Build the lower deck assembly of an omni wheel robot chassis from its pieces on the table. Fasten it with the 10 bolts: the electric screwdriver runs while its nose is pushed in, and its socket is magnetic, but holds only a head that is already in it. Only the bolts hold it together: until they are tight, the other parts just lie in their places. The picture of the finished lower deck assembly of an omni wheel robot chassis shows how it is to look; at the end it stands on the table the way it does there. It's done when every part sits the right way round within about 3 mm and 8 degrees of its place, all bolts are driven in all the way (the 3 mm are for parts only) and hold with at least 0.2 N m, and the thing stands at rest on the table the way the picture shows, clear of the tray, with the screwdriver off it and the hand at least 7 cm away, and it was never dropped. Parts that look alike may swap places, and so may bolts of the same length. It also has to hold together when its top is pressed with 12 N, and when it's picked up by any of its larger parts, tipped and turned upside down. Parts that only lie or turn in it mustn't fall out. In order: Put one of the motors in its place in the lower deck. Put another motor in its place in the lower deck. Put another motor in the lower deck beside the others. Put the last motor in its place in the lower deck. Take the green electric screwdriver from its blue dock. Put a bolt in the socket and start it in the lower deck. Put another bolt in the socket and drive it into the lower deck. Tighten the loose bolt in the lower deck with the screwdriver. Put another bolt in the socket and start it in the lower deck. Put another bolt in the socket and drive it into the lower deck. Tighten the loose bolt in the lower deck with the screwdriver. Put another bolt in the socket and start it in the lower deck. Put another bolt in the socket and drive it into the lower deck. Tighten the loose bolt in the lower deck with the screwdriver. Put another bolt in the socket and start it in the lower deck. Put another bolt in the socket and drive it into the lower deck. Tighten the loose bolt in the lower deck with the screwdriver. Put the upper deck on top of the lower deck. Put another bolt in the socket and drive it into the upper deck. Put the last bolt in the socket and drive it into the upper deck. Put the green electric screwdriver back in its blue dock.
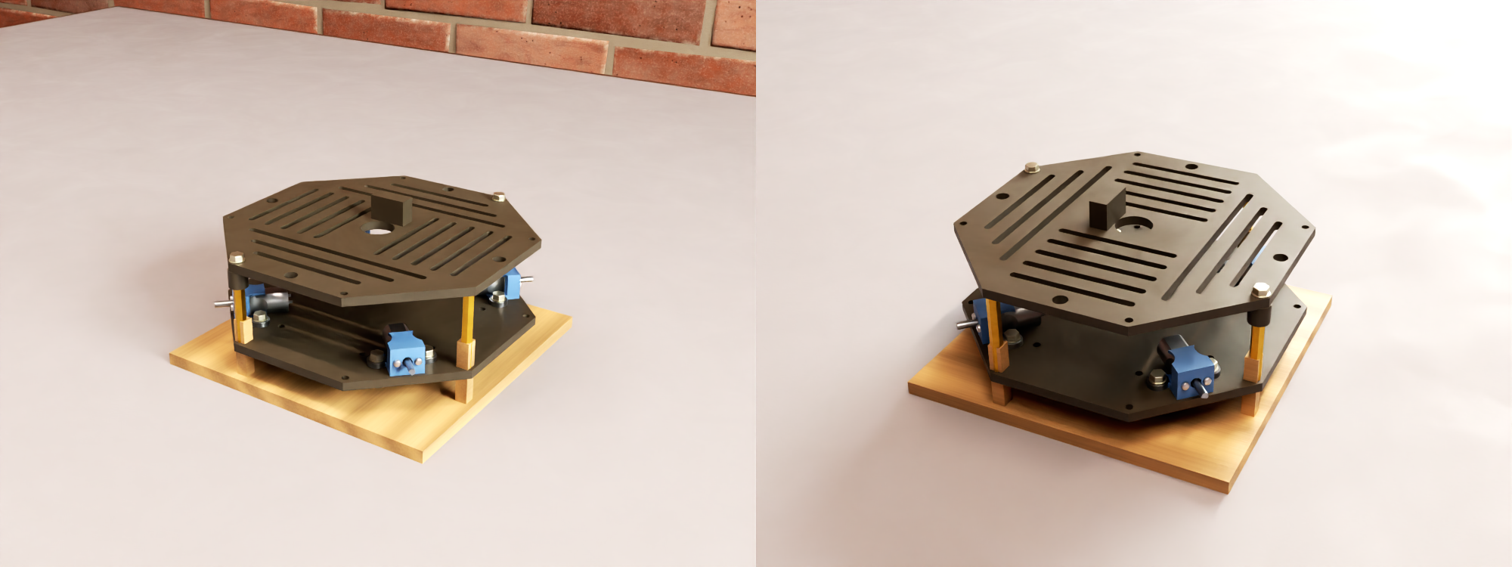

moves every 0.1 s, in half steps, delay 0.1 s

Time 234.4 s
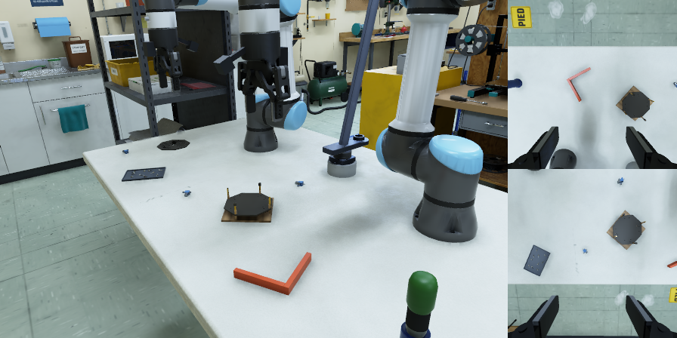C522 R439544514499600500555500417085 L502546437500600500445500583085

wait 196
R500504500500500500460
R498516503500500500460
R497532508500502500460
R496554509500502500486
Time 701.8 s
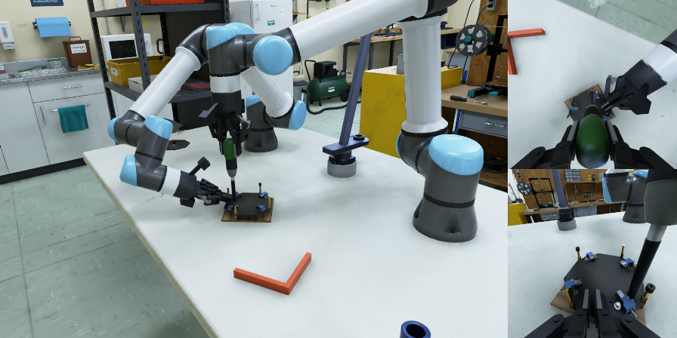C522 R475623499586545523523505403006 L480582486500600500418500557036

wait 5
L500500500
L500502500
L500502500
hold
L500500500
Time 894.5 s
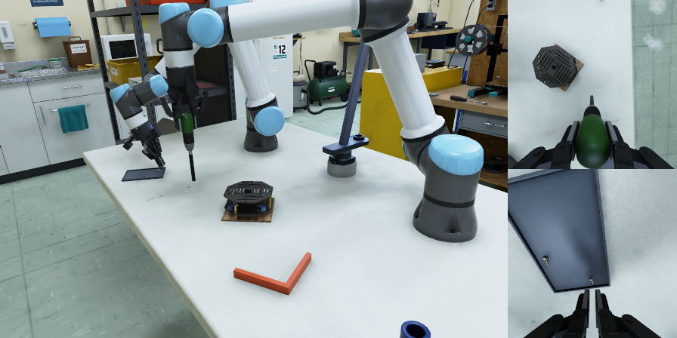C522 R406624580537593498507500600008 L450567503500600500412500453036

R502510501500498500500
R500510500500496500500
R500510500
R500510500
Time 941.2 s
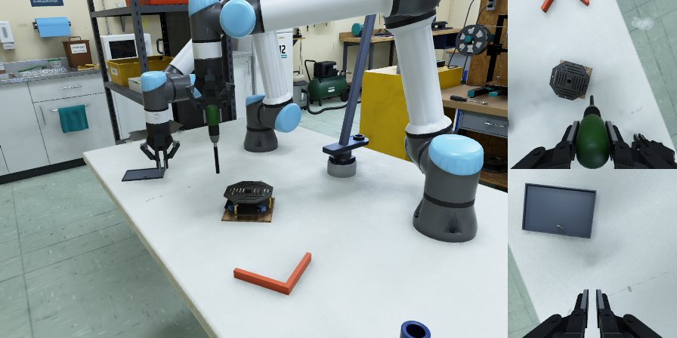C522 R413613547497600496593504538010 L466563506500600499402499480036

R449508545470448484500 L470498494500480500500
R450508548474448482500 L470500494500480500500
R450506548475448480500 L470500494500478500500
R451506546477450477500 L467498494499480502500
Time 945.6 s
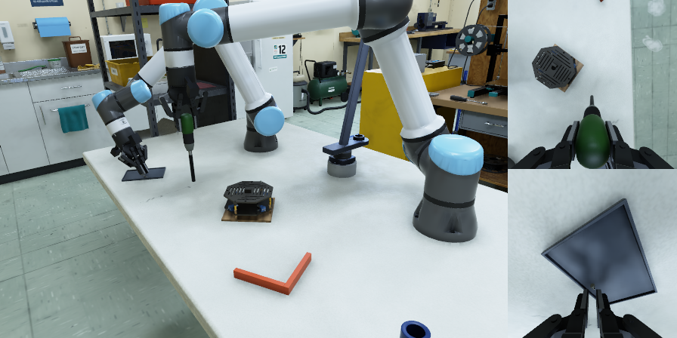C522 R393626566542588479544501590010 L450567503500600499412499452036

R500510500
hold
hold
R500500500502500501490
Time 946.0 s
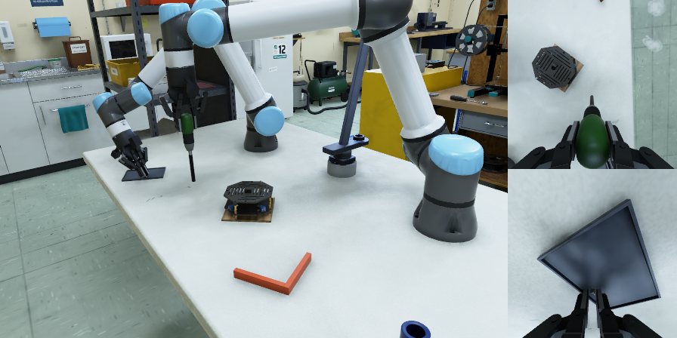C522 R393627566542588479544501590010 L450567503500600499412499452036

hold
hold
hold
hold
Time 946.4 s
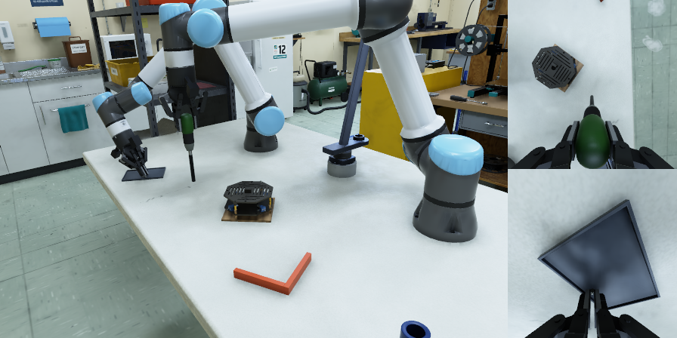C522 R393627566541589480544500590004 L450567503500600499412499452036

hold
hold
hold
hold
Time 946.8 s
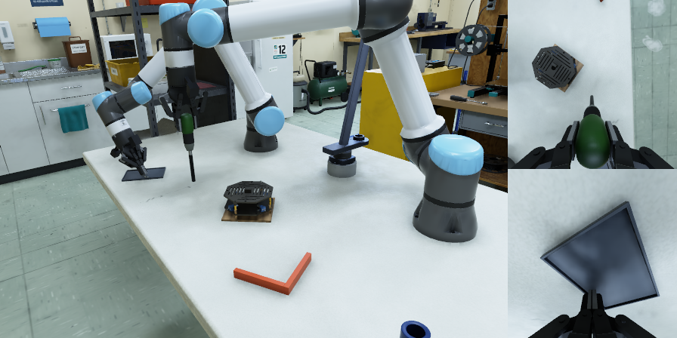C522 R393627566541589480544500590000 L450567503500600499412499452036

hold
R500498500
hold
R500500500500500500514
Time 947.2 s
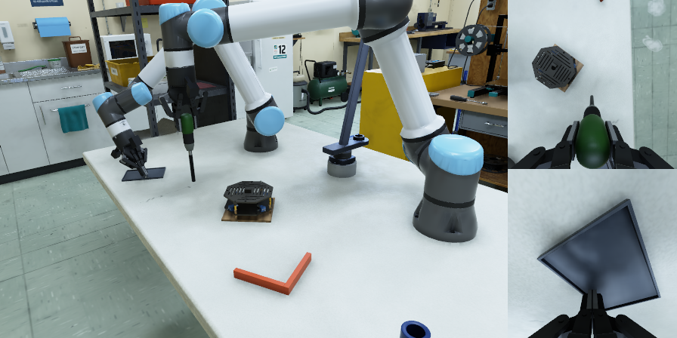C522 R393627566541589480544500590000 L450567503500600499412499452036

R500500500500500500511
hold
hold
hold
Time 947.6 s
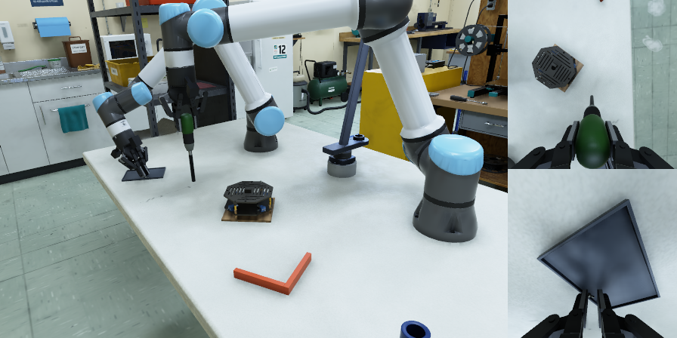C522 R393627566541589480544500590011 L450567503500600499412499452036

hold
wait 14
R500494500
R500482500
R500474500500500500503
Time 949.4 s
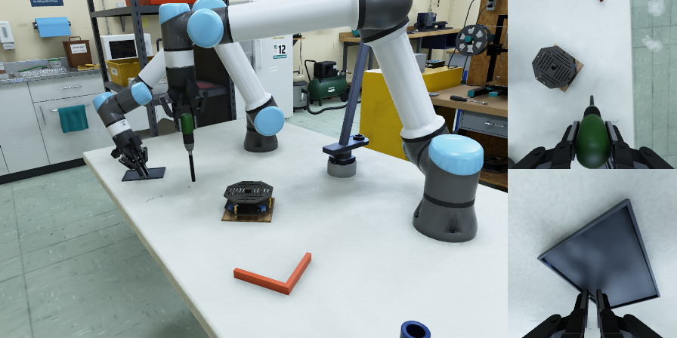C522 R393626566541589480544500590011 L450567503500600499412499452036

R500474500500500500503
R500480500500500497495
hold
R500500500500500500500
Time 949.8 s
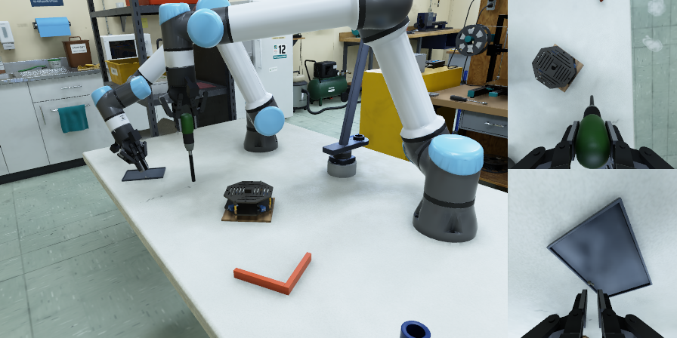C522 R393621566542588479544500590009 L450567503500600499412499452036

hold
hold
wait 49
R500508500
R500518500
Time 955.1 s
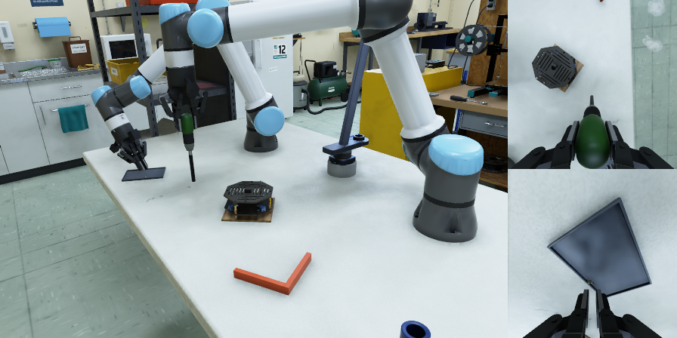C522 R393621566541589479544500590010 L450567503500600499412499452036

R500520500
R500518500
R500516500
R502514501
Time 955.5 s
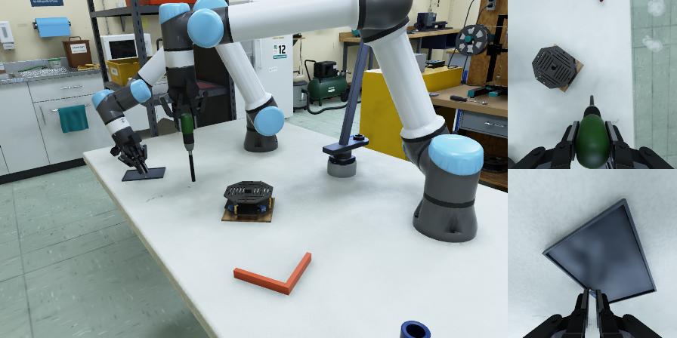C522 R393626566542589479544500590010 L450567503500600499412499452036

R500508500
hold
hold
R500500500500500500490
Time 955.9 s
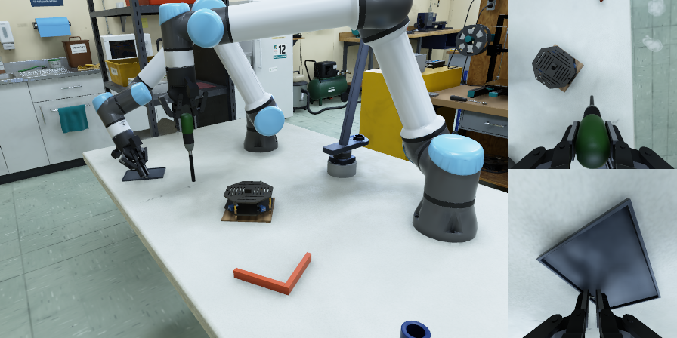C522 R393627566542589479544500590010 L450567503500600499412499452036

hold
hold
hold
hold
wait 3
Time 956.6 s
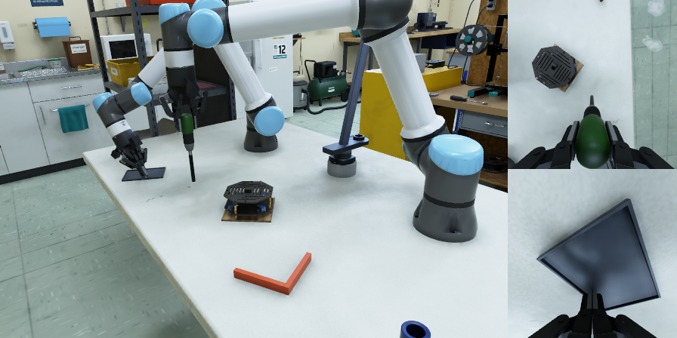C522 R393627566542589479544500590000 L450567503500600499412499452036

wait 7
R500500500500500500514
R500500500500500500511
hold
hold
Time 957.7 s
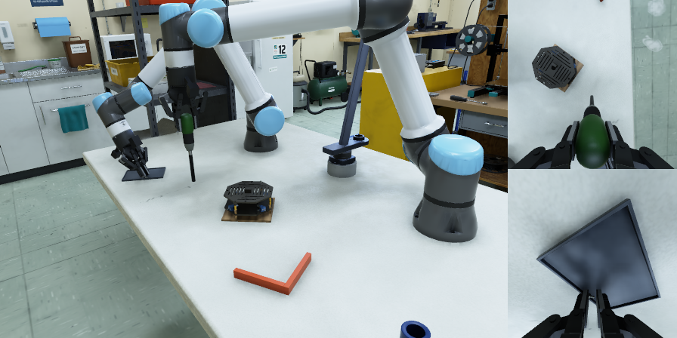C522 R393627566542589479544500590011 L450567503500600499412499452036

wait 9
R500498500
R501490498
R501478498500500500503
R500474500500500500503
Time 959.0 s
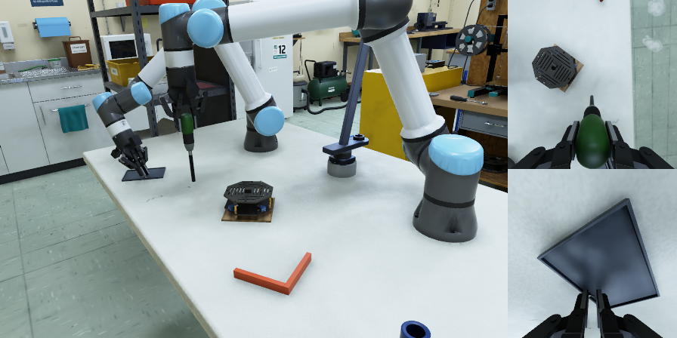C522 R393626566542589479544500590011 L450567503500600499412499452036

R502474501500500500503
R502484501500500500503
R500494500500500500503
R500500500501500498497
